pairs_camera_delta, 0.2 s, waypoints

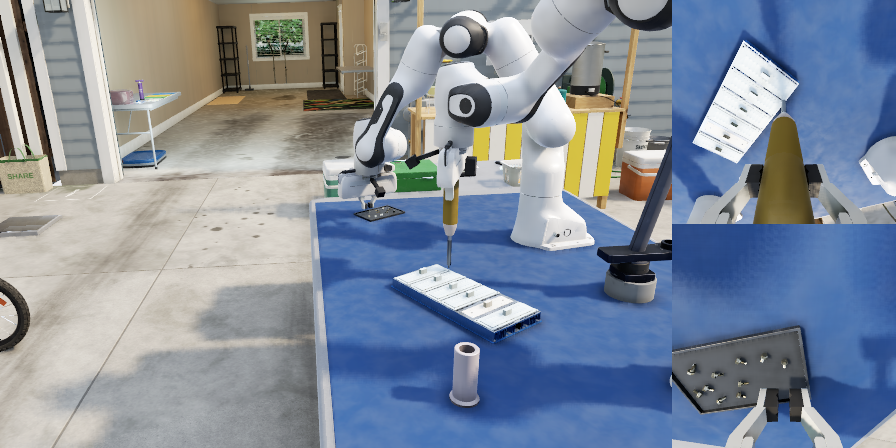R 105 -64 1769, 3 95 32, -93 14 -34, 9. L 267 -75 1231, 4 94 33, 35 -32 88, 35. Camera 1322, -3 -95 -33

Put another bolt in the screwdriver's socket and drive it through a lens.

L: position x=+0 y=+4 z=+2 rotation rx=+0.1 ry=+0.0 rz=+0.1 grip=-10
